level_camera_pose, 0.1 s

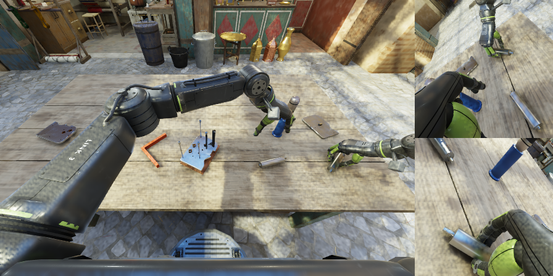R 547 545 327, 0 100 0, -65 0 76, 22, tips 15 27 124, 23 64 125, 7 64 125, -10 43 56, -22 42 51. L 229 384 354, 5 100 1, -99 5 -16, 96, tips 15 12 123, 24 -102 126, 6 -106 125, -10 -40 66, -22 -39 60. Base. Head 0 50. Camera 563, 0 77 64, 100 0 0
R637636332500600500435500576022t500500500i500500500m500500500r500500500l500500500 L557596339505600501401505484096t500500500i500500500m500500500r500500500l500500500 B500500500 E500500

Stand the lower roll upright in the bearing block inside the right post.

R637635332500600500435500576007t502522493i499489497m499490496l501499501 Lt501500500i500496498l500500499
